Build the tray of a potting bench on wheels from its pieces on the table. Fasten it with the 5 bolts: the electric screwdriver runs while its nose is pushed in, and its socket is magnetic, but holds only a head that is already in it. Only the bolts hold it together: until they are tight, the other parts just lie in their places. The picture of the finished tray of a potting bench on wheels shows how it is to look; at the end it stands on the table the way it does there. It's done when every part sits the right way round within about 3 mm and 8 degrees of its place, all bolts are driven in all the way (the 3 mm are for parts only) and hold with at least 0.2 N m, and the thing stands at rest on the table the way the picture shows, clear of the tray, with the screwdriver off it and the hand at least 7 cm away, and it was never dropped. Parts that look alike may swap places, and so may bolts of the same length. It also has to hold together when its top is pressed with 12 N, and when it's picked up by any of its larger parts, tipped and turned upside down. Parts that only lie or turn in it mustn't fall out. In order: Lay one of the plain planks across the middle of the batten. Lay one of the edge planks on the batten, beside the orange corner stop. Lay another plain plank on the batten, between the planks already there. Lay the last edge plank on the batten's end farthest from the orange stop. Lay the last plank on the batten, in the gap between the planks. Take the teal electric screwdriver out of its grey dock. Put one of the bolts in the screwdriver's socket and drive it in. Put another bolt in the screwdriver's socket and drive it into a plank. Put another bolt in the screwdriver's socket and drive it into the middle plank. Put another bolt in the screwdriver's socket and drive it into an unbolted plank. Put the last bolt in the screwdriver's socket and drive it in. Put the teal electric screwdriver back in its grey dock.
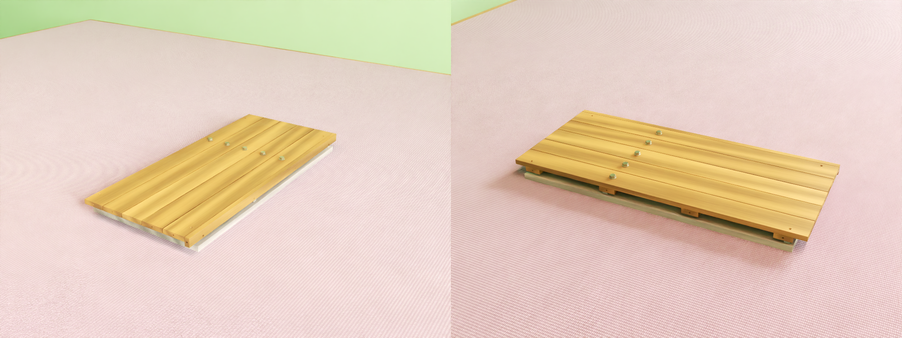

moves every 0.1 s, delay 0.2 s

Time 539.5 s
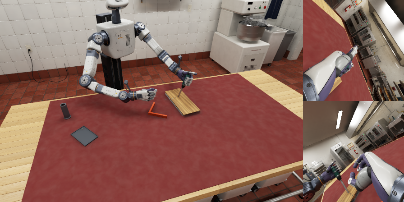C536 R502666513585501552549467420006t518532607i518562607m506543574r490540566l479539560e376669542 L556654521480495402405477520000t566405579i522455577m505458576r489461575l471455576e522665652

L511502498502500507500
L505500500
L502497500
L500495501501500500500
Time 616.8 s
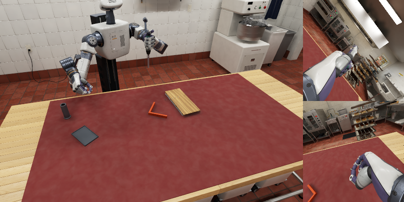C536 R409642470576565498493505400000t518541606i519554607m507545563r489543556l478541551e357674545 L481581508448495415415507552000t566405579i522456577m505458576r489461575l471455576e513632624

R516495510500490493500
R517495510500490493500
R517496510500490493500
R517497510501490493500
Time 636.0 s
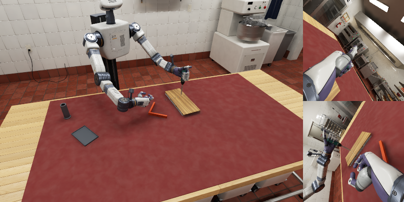C536 R487674513521507598593530478006t517532606i518562608m506543574r490540566l478539559e406659537 L549647526487495401401507512000t566405579i522456577m505458576r489461575l471455576e507671652

hold
hold
hold
hold
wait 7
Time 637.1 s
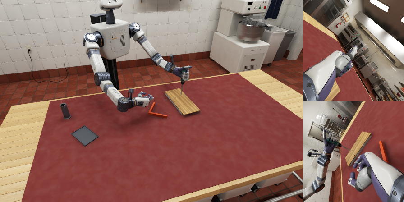C536 R487674513521507598593530478006t517532606i518562608m506543574r490540566l478539559e406659537 L549647526487495401401507512000t566405579i522456577m505458576r489461575l471455576e507671652

hold
hold
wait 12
L500501500
L501503501
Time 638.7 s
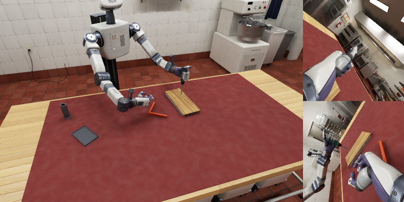C536 R487674513521507598593530478006t517532606i518562608m506543574r490540566l478539559e406659537 L549647526487495401401507512000t566405579i522456577m505458576r489461575l471455576e507671652

L501504501
L501503501
L500502501
hold
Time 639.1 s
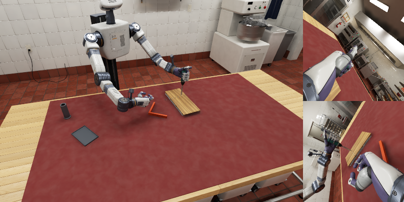C536 R487674513521507598593530478006t517532606i518562608m506543574r490540566l478539559e406659537 L549649526487495401401507512000t566405579i522456577m505458576r489461575l471455576e506672652

L500501500
L500501500
L499501500
L499501500
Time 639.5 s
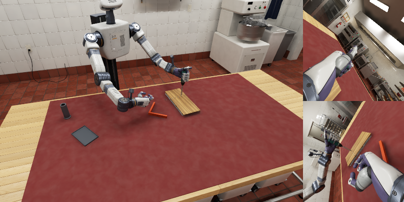C536 R487674513521507598593530478006t517532606i518562608m506543574r490540566l478539559e406659537 L550649526487495401401507512000t566405579i522456577m505458576r489461575l471455576e506672652

Li500500496
hold
hold
hold
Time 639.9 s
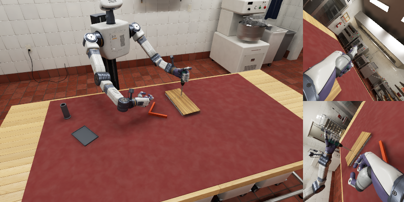C536 R487674513521507598593530478006t517532606i518562608m506543574r490540566l478539559e406659537 L549650526487495401401507512000t566405579i522456577m505459576r489461574l471455576e505673652

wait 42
L500502500
L500505500
L500507500
L500507500
L500507500
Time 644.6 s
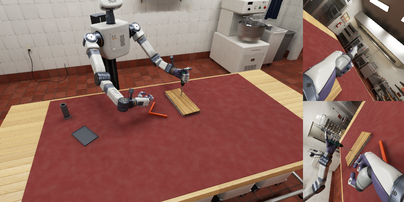C536 R487674513521507598593530478006t517532606i518562608m506543574r490540566l478539559e406659537 L549651526487495401401507512000t566405579i522456577m505459576r489461574l471455576e505673652

L501510500
L501510499
hold
L501507500
